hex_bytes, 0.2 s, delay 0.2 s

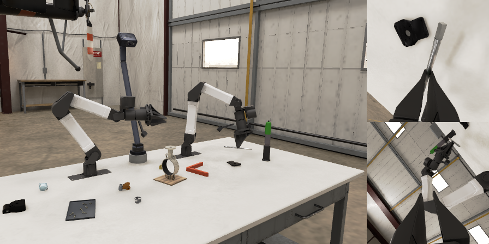R -91 251 1500, 96 2 30, -16 88 45, 19. L 317 422 1665, 19 94 -27, 3 27 96, 8. Camera 511, 0 17 99, 100 -2 0

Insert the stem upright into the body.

800800800800800800BEF9406077D89298DA89EFFF
